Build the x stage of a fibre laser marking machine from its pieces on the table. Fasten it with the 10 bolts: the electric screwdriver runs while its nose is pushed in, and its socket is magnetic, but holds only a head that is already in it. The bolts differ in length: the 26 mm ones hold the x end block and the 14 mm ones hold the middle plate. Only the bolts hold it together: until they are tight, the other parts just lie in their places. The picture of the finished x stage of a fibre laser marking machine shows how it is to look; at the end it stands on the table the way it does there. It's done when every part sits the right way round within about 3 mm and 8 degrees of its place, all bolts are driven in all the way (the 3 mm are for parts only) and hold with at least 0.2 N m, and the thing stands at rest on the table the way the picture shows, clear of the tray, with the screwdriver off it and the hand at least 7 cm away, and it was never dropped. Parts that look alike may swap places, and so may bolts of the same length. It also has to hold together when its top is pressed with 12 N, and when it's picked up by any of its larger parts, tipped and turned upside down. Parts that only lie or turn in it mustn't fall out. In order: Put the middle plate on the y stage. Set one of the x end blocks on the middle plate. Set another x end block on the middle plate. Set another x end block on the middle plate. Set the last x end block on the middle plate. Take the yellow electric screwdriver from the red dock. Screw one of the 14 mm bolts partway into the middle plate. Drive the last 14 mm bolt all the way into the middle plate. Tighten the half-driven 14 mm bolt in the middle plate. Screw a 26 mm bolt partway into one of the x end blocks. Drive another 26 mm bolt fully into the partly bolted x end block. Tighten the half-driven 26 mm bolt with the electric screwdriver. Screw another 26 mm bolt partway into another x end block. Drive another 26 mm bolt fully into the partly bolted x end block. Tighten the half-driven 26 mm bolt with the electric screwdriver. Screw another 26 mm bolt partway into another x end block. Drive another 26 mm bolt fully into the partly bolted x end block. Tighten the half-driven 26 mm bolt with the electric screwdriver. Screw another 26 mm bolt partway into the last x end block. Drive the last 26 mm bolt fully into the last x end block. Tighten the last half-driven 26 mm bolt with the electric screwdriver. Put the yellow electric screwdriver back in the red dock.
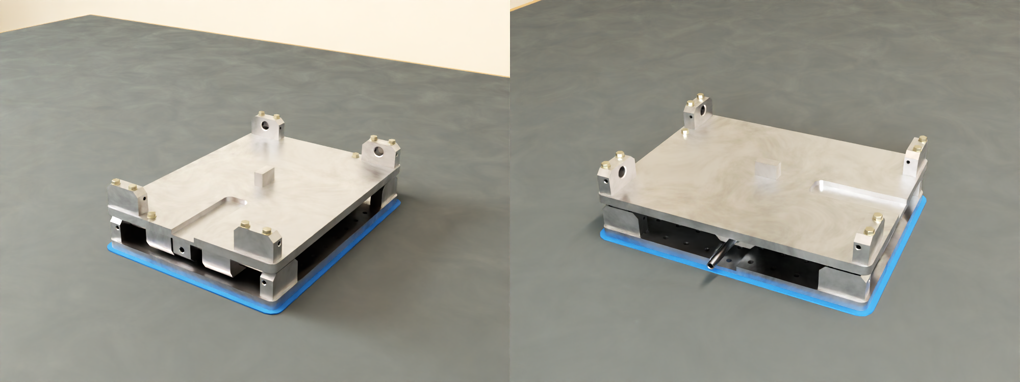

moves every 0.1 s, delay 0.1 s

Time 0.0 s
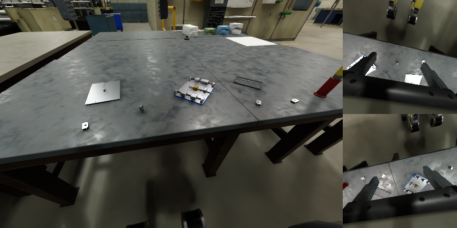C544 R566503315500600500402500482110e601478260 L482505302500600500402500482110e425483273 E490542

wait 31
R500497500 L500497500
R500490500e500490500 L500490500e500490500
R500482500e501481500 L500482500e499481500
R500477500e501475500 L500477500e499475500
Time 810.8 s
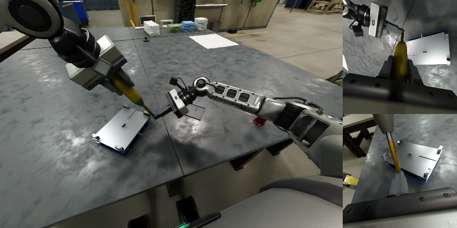C548 R483592329416547472469500595000e589565304 L466554325524588540421542456034e396500259 E482547

hold
hold
hold
hold
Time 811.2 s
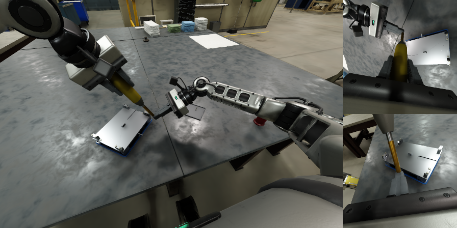C548 R483592329416547472469500595000e589565304 L466554325524588540421542456034e396500259 E482547

hold
hold
hold
hold
hold
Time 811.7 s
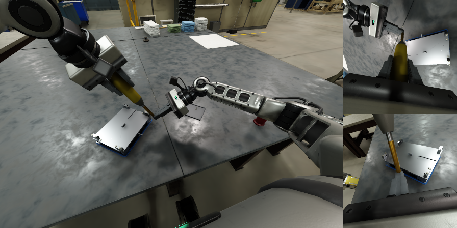C548 R483592329416547472469500595000e589565304 L466554325524588540421542456034e396500259 E482547

hold
hold
hold
hold
hold
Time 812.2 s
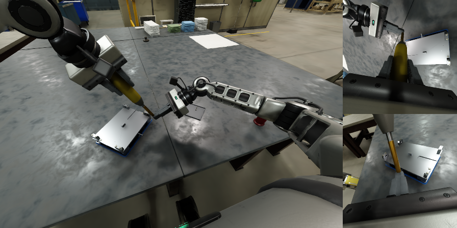C548 R483592329416547472469500595000e589565304 L466554325524588540421542456034e396500259 E482547

hold
hold
hold
hold
hold
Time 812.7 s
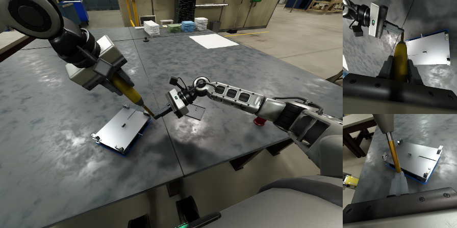C548 R483592329416547472469500595000e589565304 L466554325524588540421542456034e396500259 E482547

hold
R499500500500500500514
R499500500500500500513
hold
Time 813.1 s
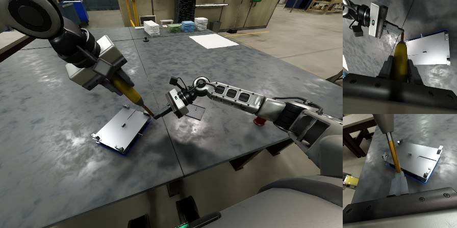C548 R483592329416547473469500595014e588565304 L466554325525589539420541456034e396500259 E482547

R500500499
R500501499
R501502500
R504501501 L493499509499500502500
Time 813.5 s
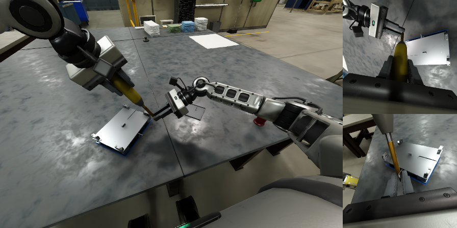C548 R483592329416547472469500595013e588565304 L467554325525589539421542456034e396500260 E482547

R509499503500500500504 L482497526498500508500
R513498504 L474496538497500512500e520496517
R514498505500500500497 L472495541496500513500
R518501509504497497496 L472494541496500513500
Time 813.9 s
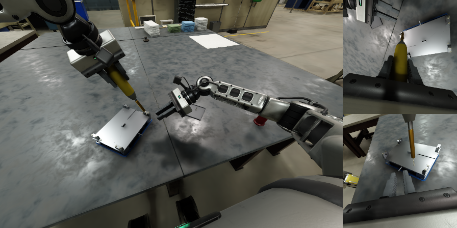C548 R487591331416547472469500595014e591564303 L457553339510593534415526454034e403499266 E482547

R526507518513492491500 L472495540497500513500
R532511524519489487500 L473497539497500512500
R534513526520488485500 L475499536497500511500e533506521
R535513527519487484500 L480502529498500510500
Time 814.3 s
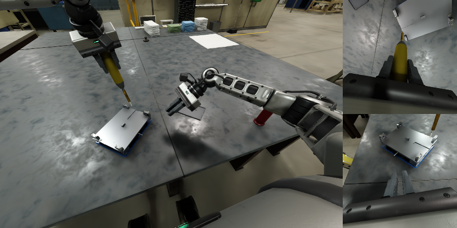C548 R500595340430567475454484587013e592558305 L445553356494596528412508453034e416502276 E482547

R535512528518486483500 L485503521499500508500
R534512527517486482503 L491504512
R534511527516487482500 L496502505
R535511527515487481495 L499499501500500501500
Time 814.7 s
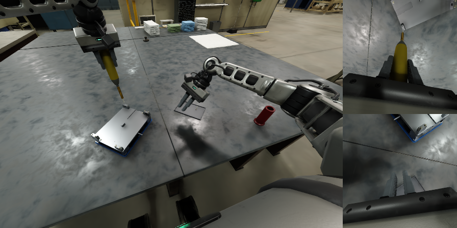C548 R516600352455587483432479570016e590553309 L441554362487595527412501453034e423505280 E482547

R536510527514487480500
R534510527512487480500
R532511525510488480500
R527512521508491482500
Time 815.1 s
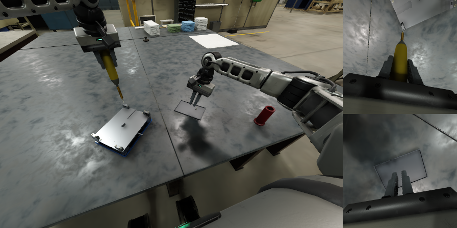C548 R531605364485599494415491552011e586549312 L441554362486595527412500453034e423505280 E482547

R521514516506493486500
R513512509504496492500
R505505504502498497500
R501501500501500499500
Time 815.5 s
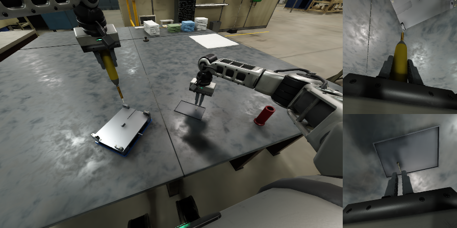C548 R537609368499600499411500546011e584549313 L441554362486595527412500453034e423505280 E482547

hold
hold
hold
R500500500
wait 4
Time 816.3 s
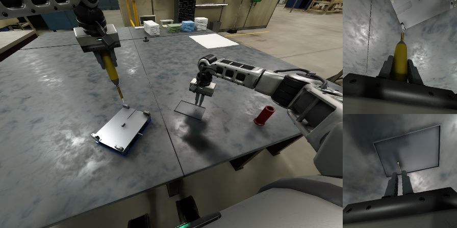C548 R537610368499600500411500546011e584549313 L441554362486595527412500453034e423505280 E482547

hold
hold
hold
hold
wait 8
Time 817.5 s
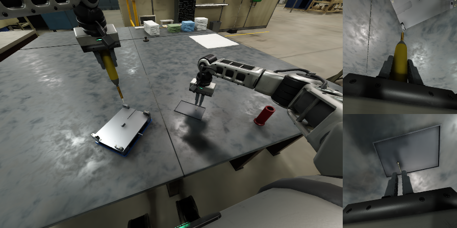C548 R537610368499600500411500546011e584549313 L441554362486595527412500453034e423505280 E482547

hold
hold
hold
hold
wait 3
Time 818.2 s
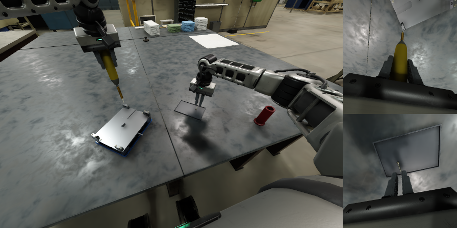C548 R537610368499600500411500546011e584549313 L441554362486595527412500453034e423505280 E482547

hold
hold
hold
hold
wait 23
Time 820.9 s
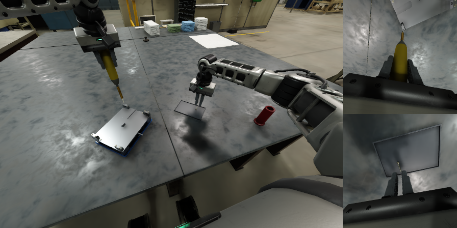C548 R537610368499600500411500546011e584549313 L441554362486595527412500453034e423505280 E482547

hold
hold
hold
hold
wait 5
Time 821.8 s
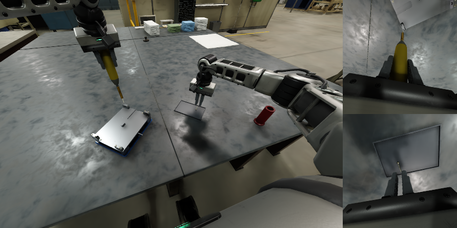C548 R537610368499600500411500546011e584549313 L441554362486595527412500453034e423505280 E482547

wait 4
R498503498500498500500 L500501498
R496507495500497500500 L501503497
R495509494500497500500 L500503497
R497508496500498500500 L500502499
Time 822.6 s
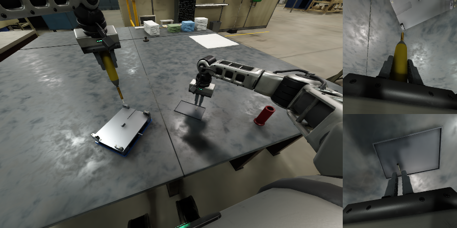C548 R536611367500600500410500544011e584550313 L441555362486595527412500453034e422505280 E482547

R498507498 L500502500
R498506499500499500500 L501502500
R499505499 L500501499
R500504499 L500500499
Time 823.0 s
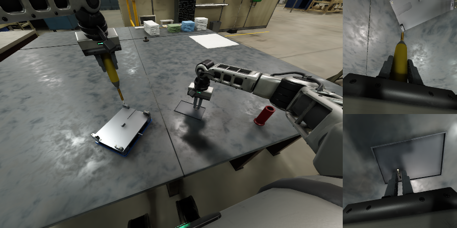C548 R535615366500600500409500542011e583551313 L441557361486595527412500453034e422505280 E482547

L500501500
hold
L500500500
R500501500500500500489
